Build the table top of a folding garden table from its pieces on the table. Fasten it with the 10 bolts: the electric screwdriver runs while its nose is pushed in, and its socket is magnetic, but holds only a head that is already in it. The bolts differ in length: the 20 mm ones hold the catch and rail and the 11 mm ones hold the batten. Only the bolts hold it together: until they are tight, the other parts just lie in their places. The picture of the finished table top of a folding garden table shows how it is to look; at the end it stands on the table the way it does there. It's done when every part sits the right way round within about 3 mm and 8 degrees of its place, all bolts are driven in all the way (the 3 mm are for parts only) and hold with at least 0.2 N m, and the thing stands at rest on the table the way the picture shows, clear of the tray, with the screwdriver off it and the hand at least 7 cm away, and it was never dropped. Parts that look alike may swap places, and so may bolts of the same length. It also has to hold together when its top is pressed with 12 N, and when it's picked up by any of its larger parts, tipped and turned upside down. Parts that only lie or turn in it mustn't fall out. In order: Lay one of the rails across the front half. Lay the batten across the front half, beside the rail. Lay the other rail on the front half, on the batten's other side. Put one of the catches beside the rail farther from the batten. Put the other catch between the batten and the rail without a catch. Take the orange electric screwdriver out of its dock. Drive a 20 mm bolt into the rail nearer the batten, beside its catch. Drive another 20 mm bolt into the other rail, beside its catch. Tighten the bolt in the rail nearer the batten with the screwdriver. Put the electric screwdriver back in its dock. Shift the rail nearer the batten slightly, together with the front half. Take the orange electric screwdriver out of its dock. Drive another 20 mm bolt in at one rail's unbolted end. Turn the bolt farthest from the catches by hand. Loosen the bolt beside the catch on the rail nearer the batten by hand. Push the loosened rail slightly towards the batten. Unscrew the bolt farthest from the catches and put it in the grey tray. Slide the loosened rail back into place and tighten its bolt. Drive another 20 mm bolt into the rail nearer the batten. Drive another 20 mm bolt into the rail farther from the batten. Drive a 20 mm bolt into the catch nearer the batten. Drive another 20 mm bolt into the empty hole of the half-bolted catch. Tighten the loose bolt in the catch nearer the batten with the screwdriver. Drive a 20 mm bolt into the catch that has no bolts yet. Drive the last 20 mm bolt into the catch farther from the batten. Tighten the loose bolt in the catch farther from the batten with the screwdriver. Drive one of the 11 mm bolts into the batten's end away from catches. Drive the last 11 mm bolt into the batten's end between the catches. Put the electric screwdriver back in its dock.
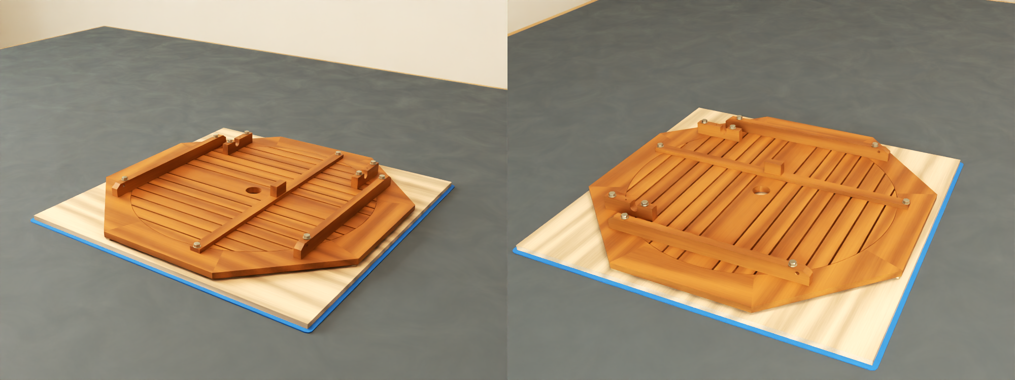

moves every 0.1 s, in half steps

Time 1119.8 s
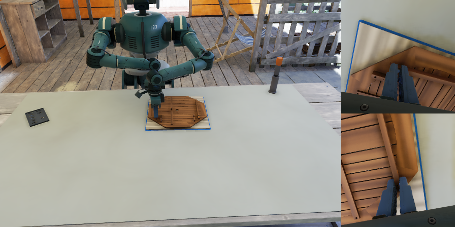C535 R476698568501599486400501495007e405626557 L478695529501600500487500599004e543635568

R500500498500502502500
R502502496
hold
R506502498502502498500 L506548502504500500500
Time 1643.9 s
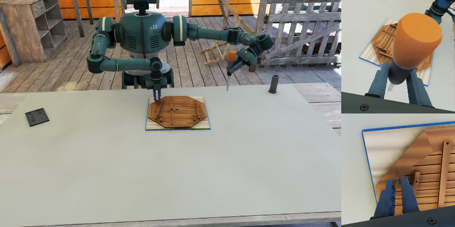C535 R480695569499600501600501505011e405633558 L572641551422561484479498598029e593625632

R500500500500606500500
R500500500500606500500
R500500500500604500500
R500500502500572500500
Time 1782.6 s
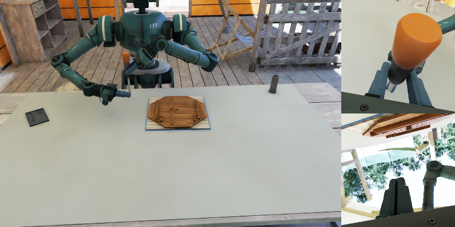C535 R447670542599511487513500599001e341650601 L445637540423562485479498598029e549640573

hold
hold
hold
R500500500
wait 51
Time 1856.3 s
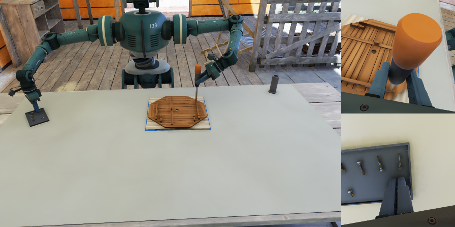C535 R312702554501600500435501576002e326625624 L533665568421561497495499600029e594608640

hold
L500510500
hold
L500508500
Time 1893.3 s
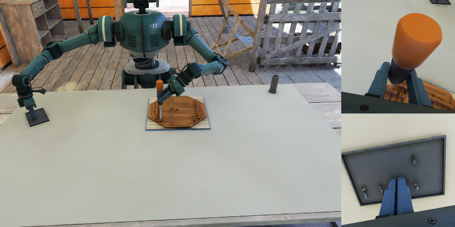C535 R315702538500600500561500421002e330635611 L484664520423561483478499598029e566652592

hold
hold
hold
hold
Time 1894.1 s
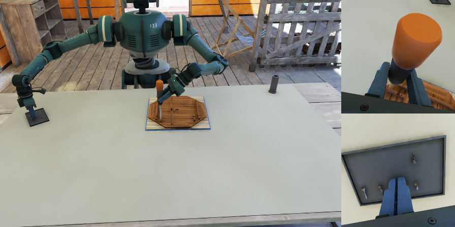C535 R315702538500600500561500421002e330635611 L484664520423561483478499598029e566652592

hold
hold
hold
hold
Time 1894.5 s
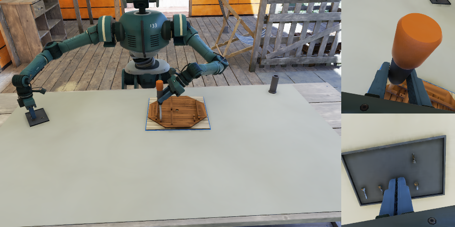C535 R315702538500600500561500421002e330635611 L484664520423561483478499598029e566652592

hold
hold
hold
hold
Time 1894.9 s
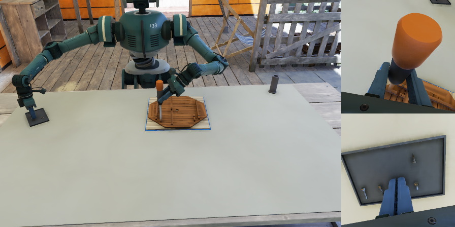C535 R315702538500600500561500421002e330635611 L484664520423561483478499598029e566652592

hold
hold
hold
hold
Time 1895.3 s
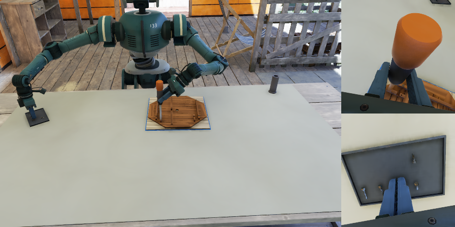C535 R315702538500600500561500421002e330635611 L484664520423561483478499598029e566652592

hold
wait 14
R500498500
R500492500 L498500500
R502484498 L498490500
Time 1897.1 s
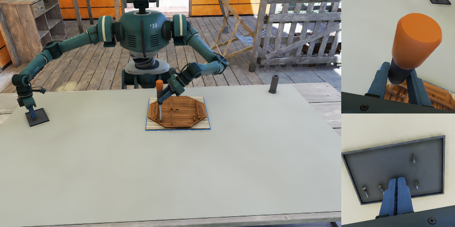C535 R315701538500600500561500421002e330634611 L484664520423562483478499598029e566652591

R508472498498494498500 L498472502
R516460499496484494500 L494448504
R530458501493472488500 L481438511
R548462502489462483500 L465440516
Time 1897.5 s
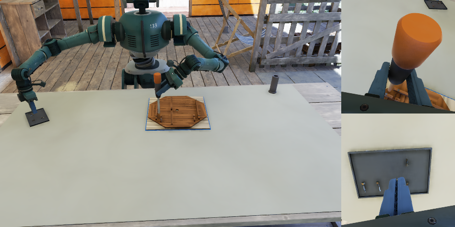C535 R320693538506600496572493431002e329631614 L481654522423562483478499598029e566648589

R564470505485454481500 L449446524
R576474506483448479500 L436452531
R582478506481448477500 L428462535
R584480504479448477500 L422470538
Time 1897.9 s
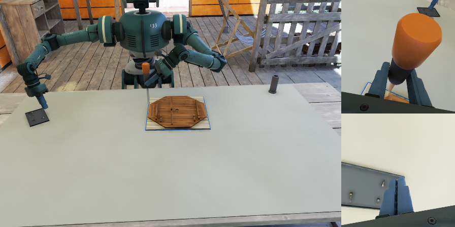C535 R337687540524596489590474465002e326625620 L467644529423562483478499598029e562645583

R584484504477448477500 L418470542
R586486504475448477500 L418470542500502502500
R588486504473450477500 L426472539
R590486504473452477500 L438476531
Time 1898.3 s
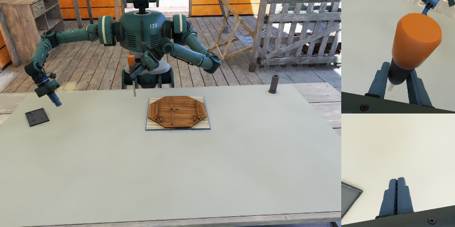C535 R356684541545588485589456507002e325622623 L450639537423562484479499598029e553643576

R592486506471454477500 L457480522
R596486507469456477500 L473486513
R598486507467458476500 L490492506
R600486507463458474500
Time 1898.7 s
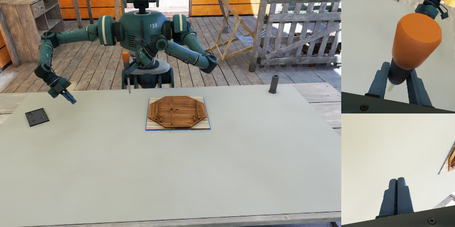C535 R377681542565574483572448547002e325623623 L445636540423561484479499598029e548642573

R600484509461460474500
R600484509461464474500
R602484509461468474500
R606486509461470474500
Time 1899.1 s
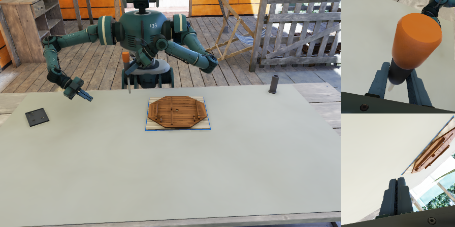C535 R399677544582555484545455577002e327629621 L445636540423561484479499598029e548642573

R604486509459472474500
R602486509459476472500
R600486509459480474500
R598488509461484474500
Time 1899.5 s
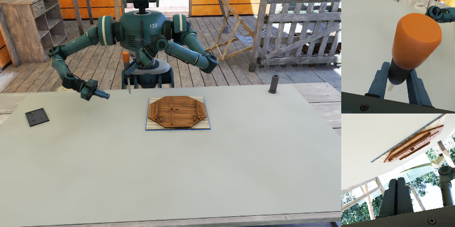C535 R421674546593533486523475594002e331644618 L445636540423561484479499598029e548642573

R594492506463486474500e539574484
R590494504465490476500
R582496502471494483500
R570498499479496487500
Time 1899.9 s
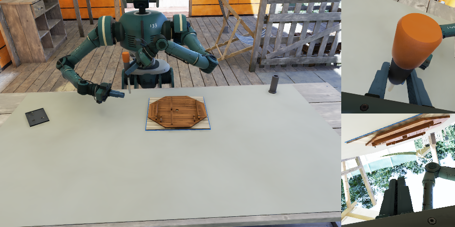C535 R440673547598514487514496599002e341659615 L445636540423561484479499598029e548642573

R554498497486498491500
R540502494
R526502495498500500500
R516502497
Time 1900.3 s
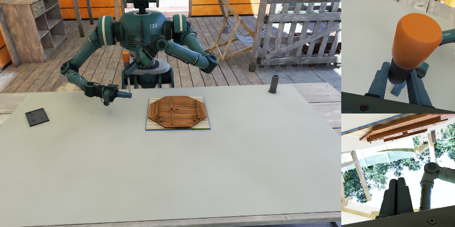C535 R448674546599511487513500599002e347665611 L445636540423561484479499598029e548642573

hold
R502500500
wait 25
R500500500500500500504
R496498492
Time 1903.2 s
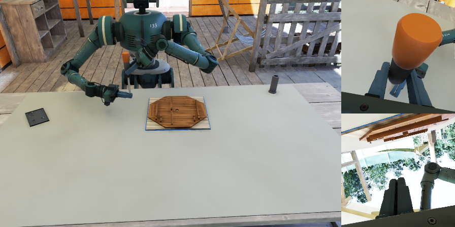C535 R449674546599511487513500599002e347666611 L445636540423561484479499598029e548642573

R495496484
R495494482
R495494484
R496494490
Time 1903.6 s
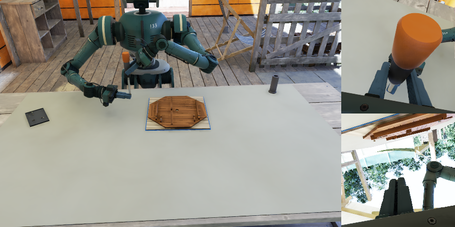C535 R448673542599511487513500599002e348666609 L445636540423561484479499598029e548642573

R498494496
R500492500
R500492500
R500492500
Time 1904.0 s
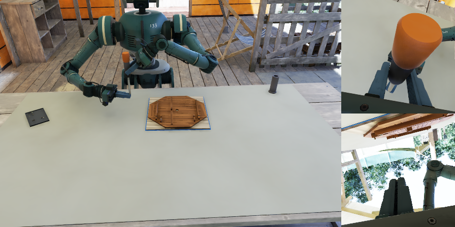C535 R447671542599511487513500599002e348665608 L445636540423561484479499598029e548642573

R500492500
R500490500
R500488500
hold
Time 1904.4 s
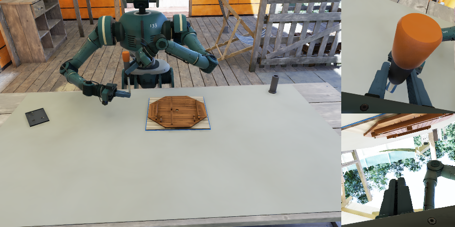C535 R447670542598512487513500599002e347664608 L445636540422561484479499598029e548641573

R502490500
hold
R500492502
R500494502500500498490
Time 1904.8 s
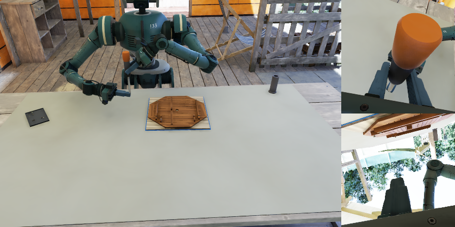C535 R447669542598512487513500599000e347664608 L445635540422561484479499598029e548641573

R500494500
hold
R500494500
R500496502500500498504 L498506500
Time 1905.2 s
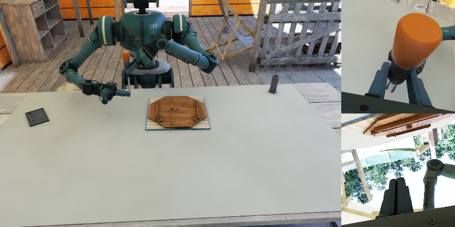C535 R447669542598512487513500599001e347664608 L445635540422561484479499598029e548641573

hold
R502500500
R502502500
R502506500
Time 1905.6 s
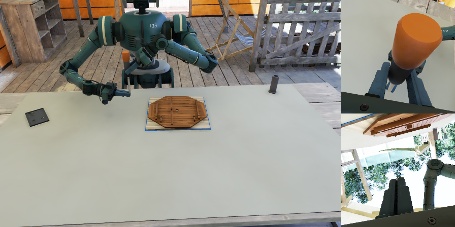C535 R447669542598511487513500599002e347664608 L445636540423561484479499598029e548641573

R500506500
hold
R500502500
hold
hold
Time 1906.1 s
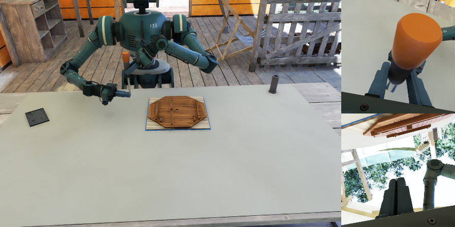C535 R447670542599511487513500599002e347665608 L445636540423562484479499598029e548642573

Re519526513
hold
hold
hold
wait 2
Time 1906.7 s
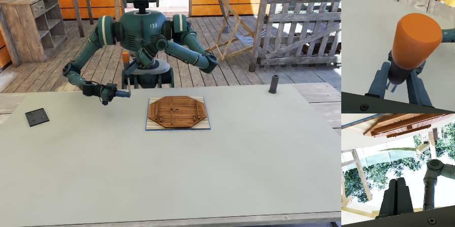C535 R447670542599511487513500599002e350668610 L445636540423562484479499598029e548641573

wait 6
R500500502500500500515
R500500502500500500510
hold
hold
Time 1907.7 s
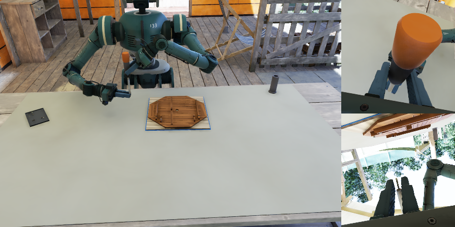C535 R447670542599511487513500599012e350668610 L445636540423561484479499598029e548642573

hold
R492500500
R480500501
R462498504496500504500
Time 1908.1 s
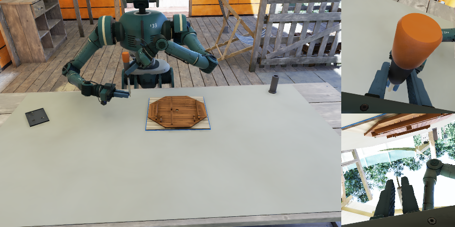C535 R444670542598511487513500599012e349667611 L445636540423561484479499598029e548642573

R444496505492498510500
R428500505485498519500
R416506502479498525500 L502500500
R408510502475496531500 L510502496
